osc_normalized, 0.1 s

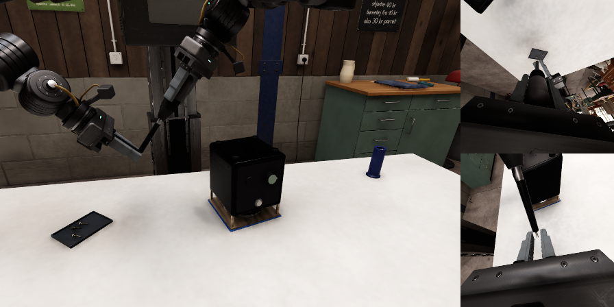R 401 -208 195, 3 71 -70, 99 -9 -5, 15. L 415 -108 325, -8 -56 -82, 71 -61 34, 35. Base. Camera 1010 -241 447, -83 38 -40, 41 91 2

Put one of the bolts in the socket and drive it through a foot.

[0.000, -0.002, 0.003, 0.000, 0.000, 0.000, 0.73, -0.001, 0.001, 0.003, 0.000, 0.000, 0.000, 1.00, 0.000, 0.000, 0.000]
